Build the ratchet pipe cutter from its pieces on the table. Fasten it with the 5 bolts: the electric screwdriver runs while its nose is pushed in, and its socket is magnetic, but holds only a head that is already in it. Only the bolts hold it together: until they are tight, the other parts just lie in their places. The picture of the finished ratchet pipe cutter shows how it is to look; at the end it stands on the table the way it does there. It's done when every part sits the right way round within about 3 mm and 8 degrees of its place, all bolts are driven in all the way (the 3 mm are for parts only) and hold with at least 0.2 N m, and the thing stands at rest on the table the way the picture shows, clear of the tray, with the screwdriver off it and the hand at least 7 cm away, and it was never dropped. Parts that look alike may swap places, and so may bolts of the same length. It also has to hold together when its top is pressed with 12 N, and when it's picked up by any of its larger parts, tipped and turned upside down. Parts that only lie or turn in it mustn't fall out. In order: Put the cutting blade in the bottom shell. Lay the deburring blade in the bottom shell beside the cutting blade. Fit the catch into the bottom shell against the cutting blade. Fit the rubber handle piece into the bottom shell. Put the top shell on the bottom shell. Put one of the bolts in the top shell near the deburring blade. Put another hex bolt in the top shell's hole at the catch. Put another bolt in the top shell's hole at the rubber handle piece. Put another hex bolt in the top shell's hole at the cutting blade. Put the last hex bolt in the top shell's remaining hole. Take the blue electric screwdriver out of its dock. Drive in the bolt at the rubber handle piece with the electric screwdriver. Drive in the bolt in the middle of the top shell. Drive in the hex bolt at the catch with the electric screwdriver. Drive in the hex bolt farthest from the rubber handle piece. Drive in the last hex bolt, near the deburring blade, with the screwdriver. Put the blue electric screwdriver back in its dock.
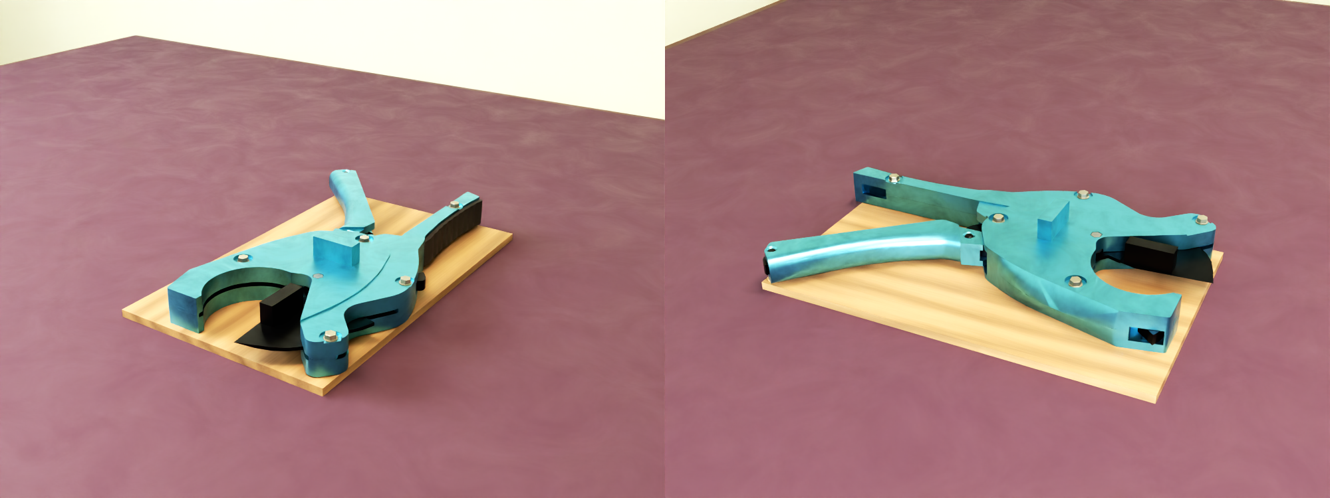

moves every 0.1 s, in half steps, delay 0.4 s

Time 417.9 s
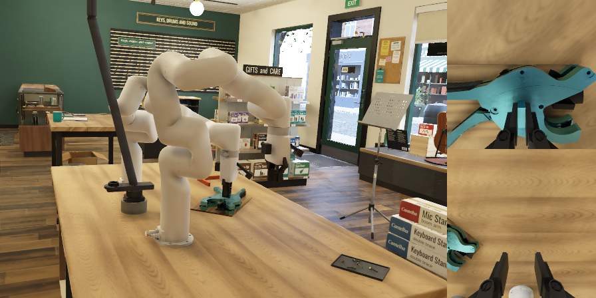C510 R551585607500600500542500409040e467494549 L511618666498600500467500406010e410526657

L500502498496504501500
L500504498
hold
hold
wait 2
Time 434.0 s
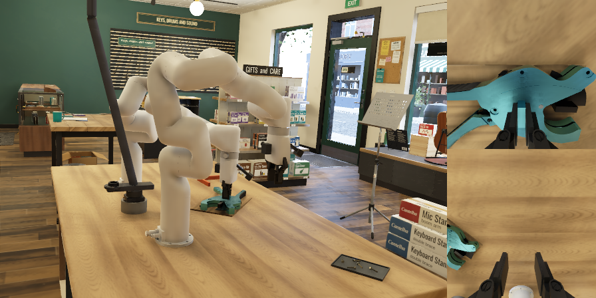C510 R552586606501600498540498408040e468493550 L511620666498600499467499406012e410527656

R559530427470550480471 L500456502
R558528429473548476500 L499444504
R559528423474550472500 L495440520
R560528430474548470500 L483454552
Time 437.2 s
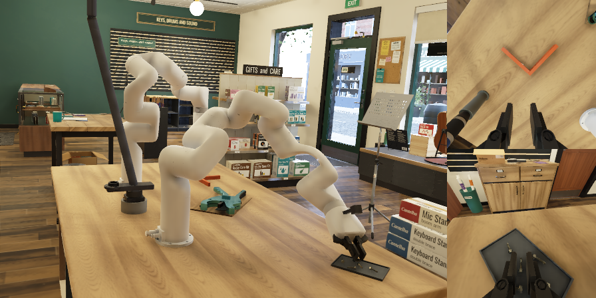C510 R609623540522547414403499475014e517530612 L473585781500600500467500406026e418498692

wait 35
R500502500
R500504500498500498500
R502506500496500497500
R502506502
R500504500
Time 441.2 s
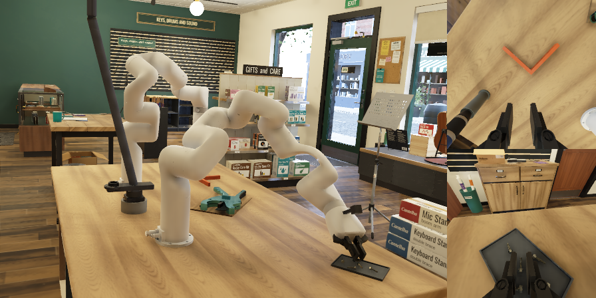C510 R609623540522547414403499475014e517530612 L473585781500600500467500406026e418498692

R500506500
R500506500
R500506502
R500506500
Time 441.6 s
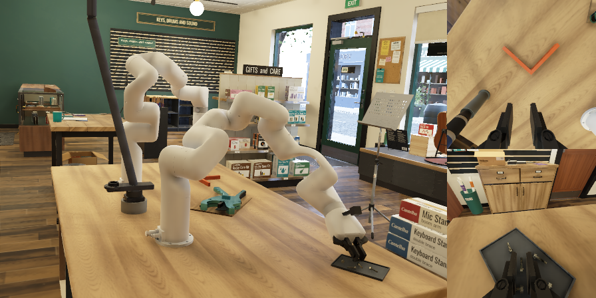C510 R610624540522545414403500475014e517532614 L473585781500600500467500406026e418498692

R500506500
R500506500
R500506500
R500506500
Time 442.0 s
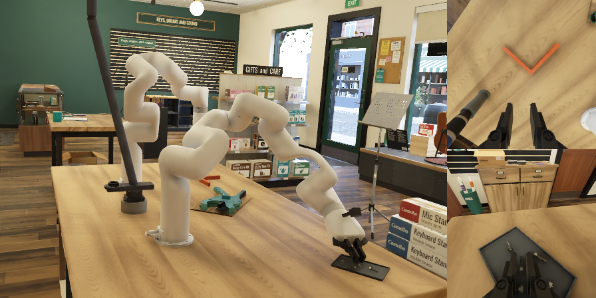C510 R610625540522545414403500475014e518533614 L473585781500600500467500406026e418498692

R500504500
R500506500
hold
R498508500
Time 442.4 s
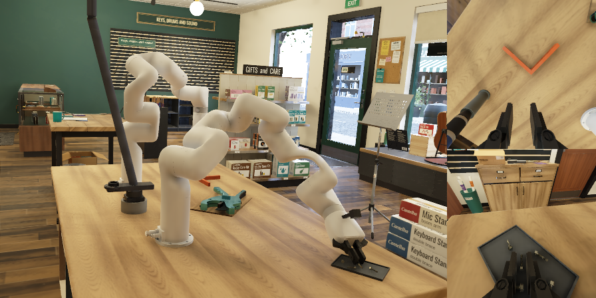C510 R610627540522545414403500475014e518533614 L473585781500600500467500406026e418498692

hold
hold
hold
R498506500
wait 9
Re496516516
hold
hold
hold
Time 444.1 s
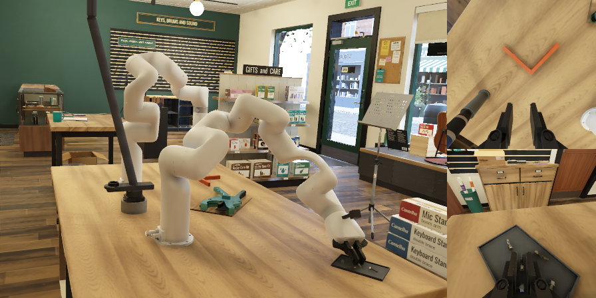C510 R610627540522545414403500475014e518534614 L473585781500600500467500406026e418498692

R498506500
hold
hold
hold
hold
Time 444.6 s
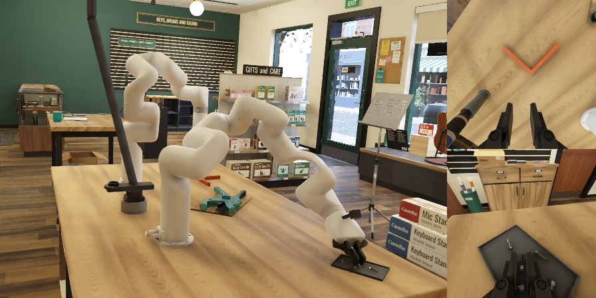C510 R610627540522545414403500475014e517536616 L473585781500600500467500406026e418498692

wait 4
R498506500500500500493
hold
hold
R500506500502500500493
R502504502
R500506502
R500506502
hold
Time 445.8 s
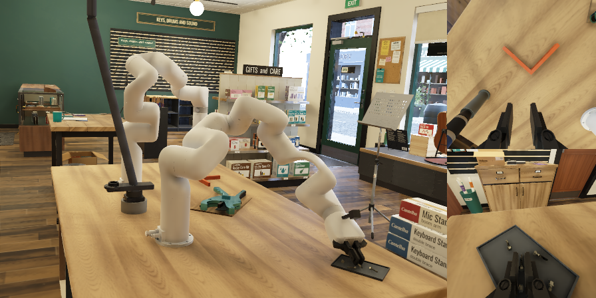C510 R609627540522545413403500475009e517536616 L473585781500600500467500406026e418498692

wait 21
R500492502
R498472502
R495442507499496504500
R488426514501494510500e465438487
R469440534501486524500
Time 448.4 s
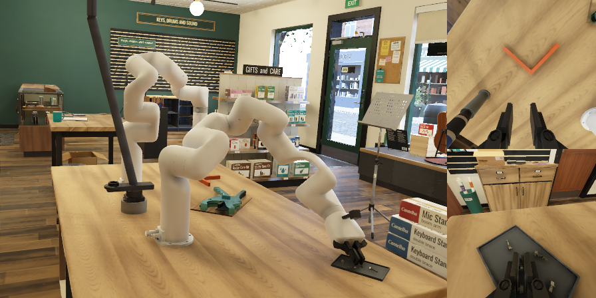C510 R610627540522545413403500475008e517535616 L473585781500600500467500406026e418498692

R446468553498476540500
R434490572499468550500e441430478
R431492573499466552500
R430494569497466552500e447440462
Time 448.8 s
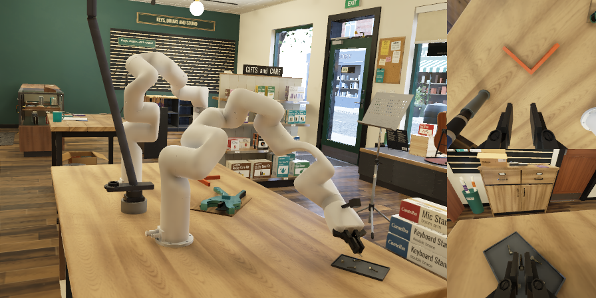C510 R608614542523547415404495471008e509523614 L473585781500600500467500406026e418498692

R431500575497462552500
R432498571497462550500
R432500569497462548500e460458450
R433498574497460548500
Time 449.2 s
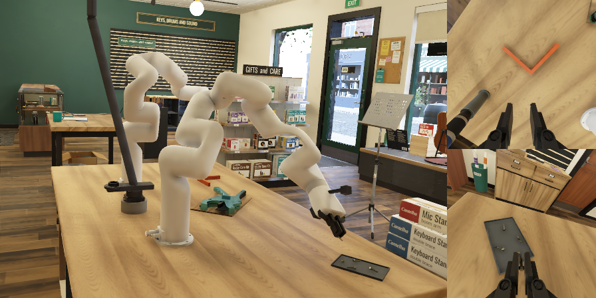C510 R593611557525555420422462450008e497509608 L473585781500600500467500406026e418498692

R431494575497458548500
R429496575498458546500
R430496571496458544500
R429498573496456544500
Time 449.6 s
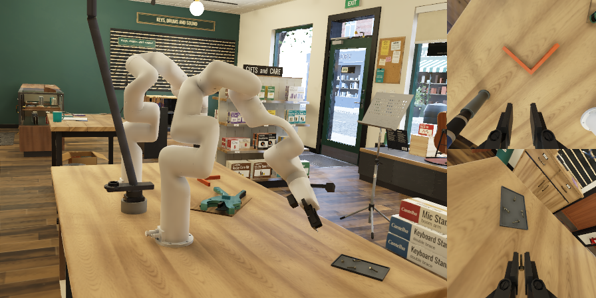C510 R580611570526562426453441435008e489501601 L473585781500600500467500406026e418498692

R429498573496454542500
R427496573496452542500
R429496573496452540500
R434496572497452538500
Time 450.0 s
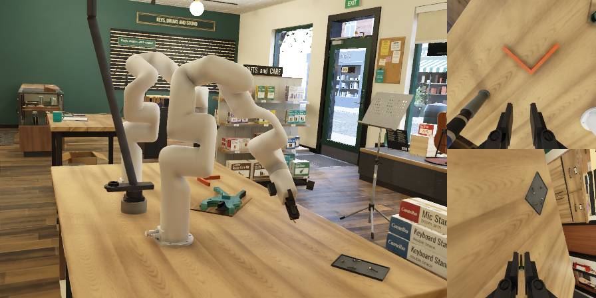C510 R564610588527570434504430428008e480494587 L473585781500600500467500406026e418498692

R432496571497450538500
R429496573497448536500
R431498573497450534500
R427498575495448534500
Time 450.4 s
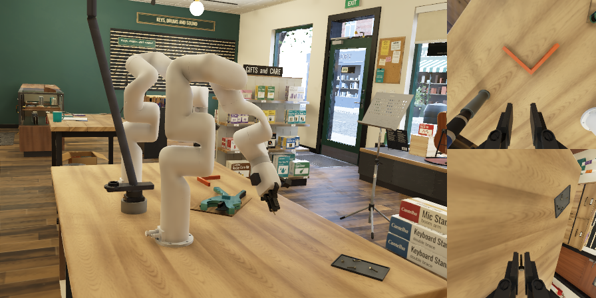C510 R548609604528577442549437440008e477492579 L473585781500600500467500406026e418498692

R432496569496448532500
R429496573498444530500
R433494574498446528500
R431494573496444528500
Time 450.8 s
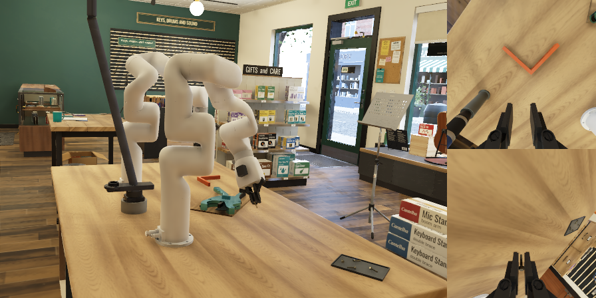C510 R535608618528582450580451464008e476492576 L473585781500600500467500406026e418498692

R431496573496444526500
R434498572497444524500
R433496574497442524500
R436496572497444522500
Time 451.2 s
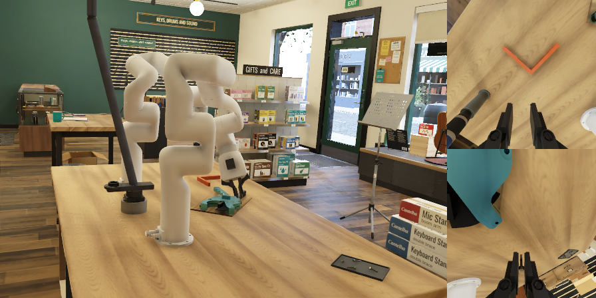C510 R520607633528587459595470502008e475492577 L473585781500600500467500406026e418498692

R434496570499444520500
R437512560500448516500
R451532550498458512500
R472546528499474508500e480512542
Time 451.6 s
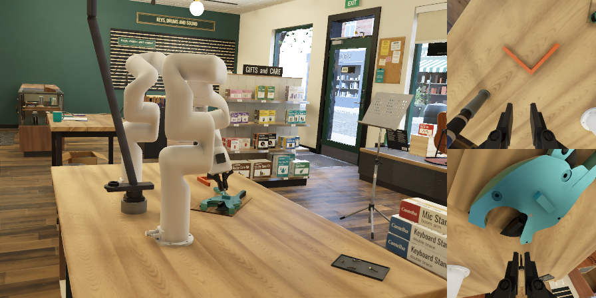C510 R503606651527591469587490549008e470492583 L473585781500600500467500406026e418498692

R490544515501490504500
R502530500
R500512498
hold
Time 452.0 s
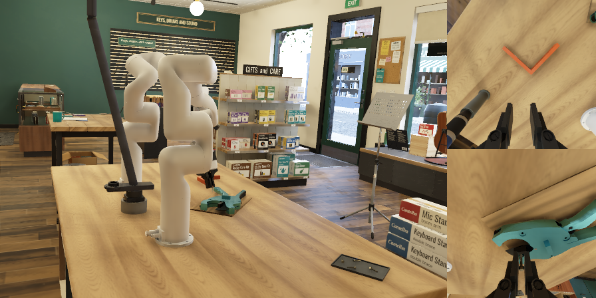C510 R492609662527593477567499574008e465493588 L473585781500600500467500406026e418498692

hold
hold
hold
hold
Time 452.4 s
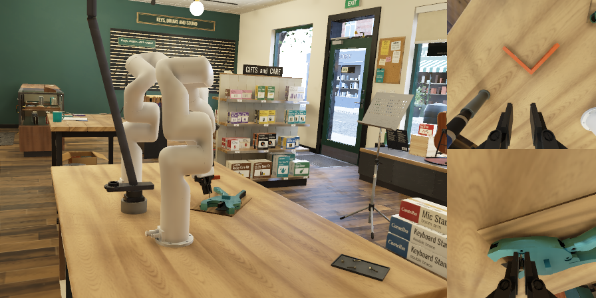C510 R490616664526594478563500577008e464495593 L473585781500600500467501406026e418498692

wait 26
R500502500
R502504498500498498500
R502506498
R500506498
R500506500
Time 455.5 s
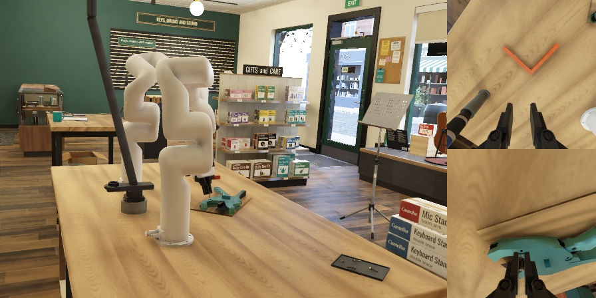C510 R491616664526594478564500577008e464495593 L473585781500600500467500406026e418498692

R500506500
R500506500
R500506500
R500506500
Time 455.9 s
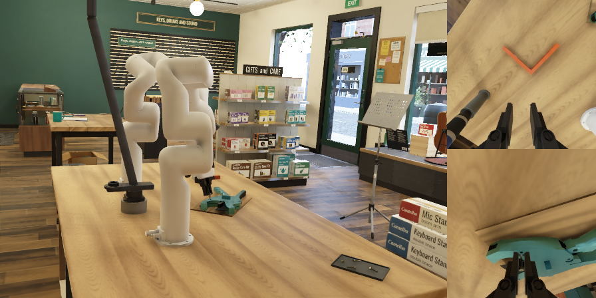C510 R491617664527594478563500578008e463495593 L473585781500600500467500406026e418498692

R500504500
R500506500
R500506500
R500506500
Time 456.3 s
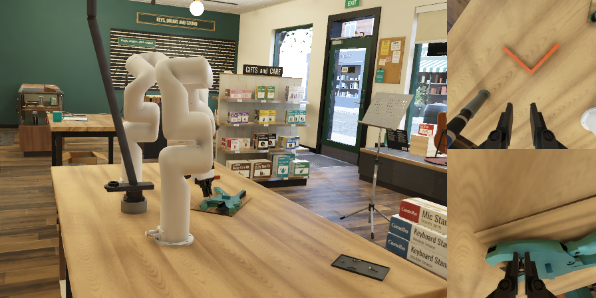C510 R491618664527594479563499578008e463495594 L473585781500600500467500406026e418498692

R500504500502500500500
R500506500
R500504500
R500504500
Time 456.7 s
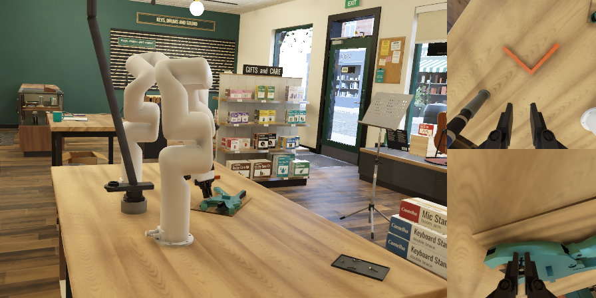C510 R491620664527594478563500578008e462496595 L473585781500600500467500406026e418498692

hold
hold
hold
hold
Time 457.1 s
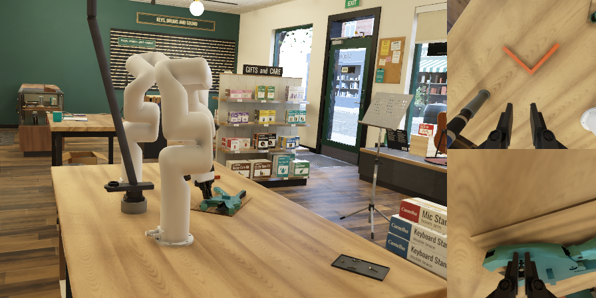C510 R491621664527594479563499578008e462496596 L473585781500600500467500406026e418498692

hold
R500504500
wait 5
Re490502503
hold
hold
hold
R500504498
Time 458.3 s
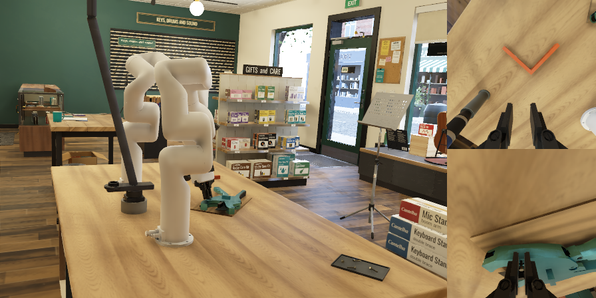C510 R491621664527594479563499578008e462496596 L473585781500600500467500406026e418498692

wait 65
R500504498500500500505
R500502498
hold
R502502500
R502496500
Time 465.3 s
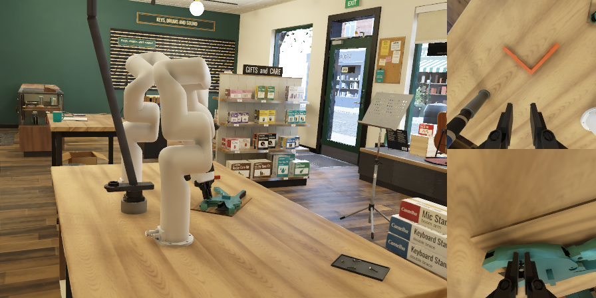C510 R491621664527594479563499578008e461496596 L473585781500600500467500406026e418498692

R504478501
R504458499
R510444489502506498500
R524442471505514495500
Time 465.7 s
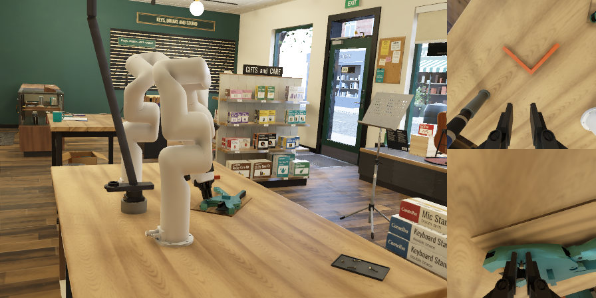C510 R491621664527594480563499578013e461496595 L473585781500600500467500406026e418498692

R547456450512524489500
R566472430514532484500
R575480422516536484500e555498407
R573482427518536484500
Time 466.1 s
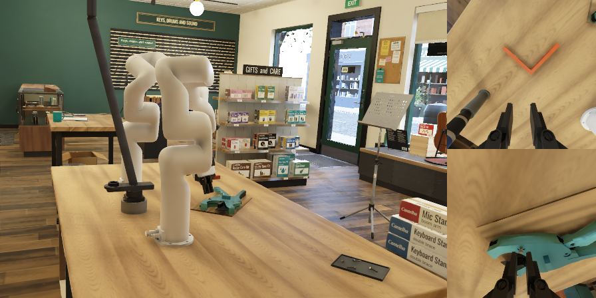C510 R493611662528594480565497576014e468493585 L473585781500600500467500406026e418498692

R570486429518534484500
R575488424521536483500
R575488426520536485500e505522408
R577490426520536485500
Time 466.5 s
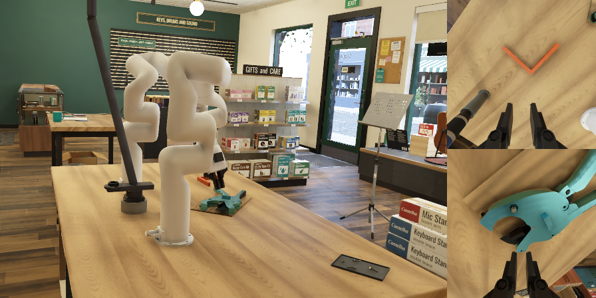C510 R505605649532593484578483560014e478491570 L473585781500600500467500406026e418498692

R572492429520534485500
R575494426522534487500e468526427
R574494430524534487500
R577494426524534487500
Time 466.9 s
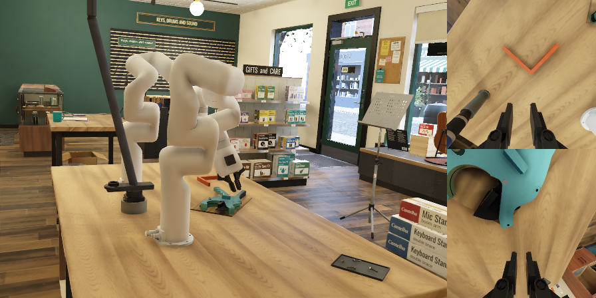C510 R523602631539591489589465530014e482497544 L473585781500600500467500406026e418498692

R575496424524534487500e453524457
R573496423526534487500
R568500429526532489500e460514480
R573502425528534490500
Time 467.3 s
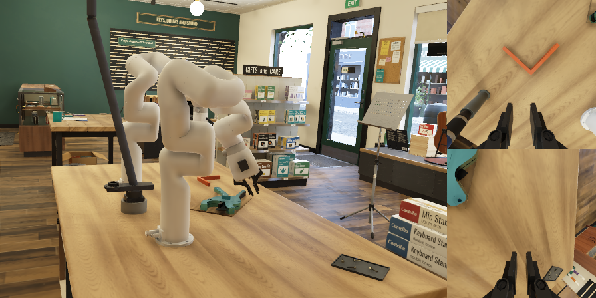C510 R537601618545589493589455503014e477501532 L473585781500600500467500406026e418498692

R571504427528532490500
R571506427528530490500e493504495
R573508423527530492500
R575512424529532492500
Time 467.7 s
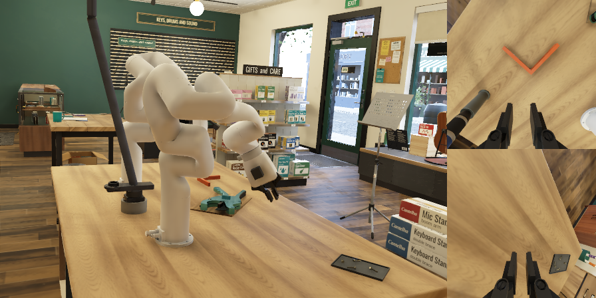C510 R555601599552586498581451468014e466506524 L473585781500600500467500406026e418498692

R575512426529530492500
R575514426531530492500
R577514422531530494500
R573516425531528494500
